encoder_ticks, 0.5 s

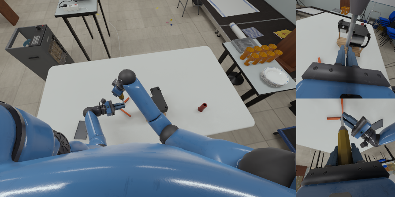R joints -46 24 98 10 -96 -18, 446 221 357, 18 43 -89, -92 39 0, 36. L joints 37 -2 76 72 -94 72, 436 218 183, 45 -84 -29, -88 -47 0, 10. Torso joints 831. Base. Camera 94 6 977, 46 4 -89, 9 -100 0
1521,2323,3160,2158,960,1847,36,2463,2024,2918,2863,983,2871,10,831,0,0,2048

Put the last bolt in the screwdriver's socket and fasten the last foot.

1528,2328,3169,2158,945,1854,27,2485,2026,2911,2853,969,2871,14,831,0,0,2048
